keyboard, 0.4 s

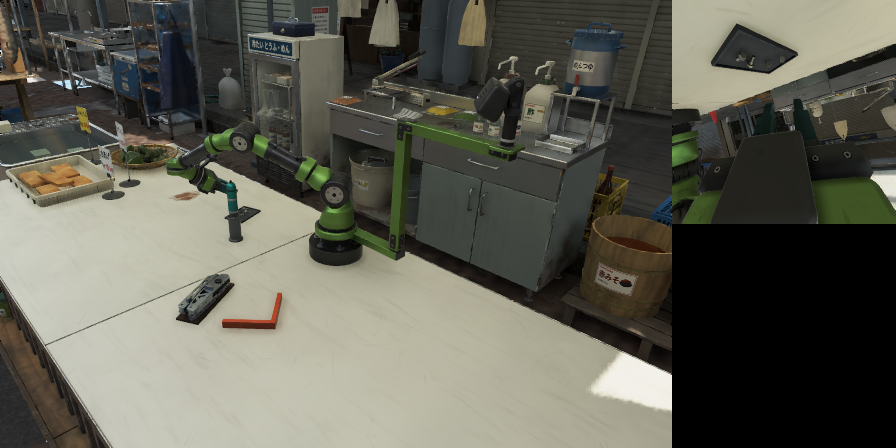R -366 685 1638, 71 55 44, -47 -10 88, 28. Camera 785, 0 45 89, 100 -1 0

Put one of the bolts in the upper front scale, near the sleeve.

> f42 w19 i2 e7 l3
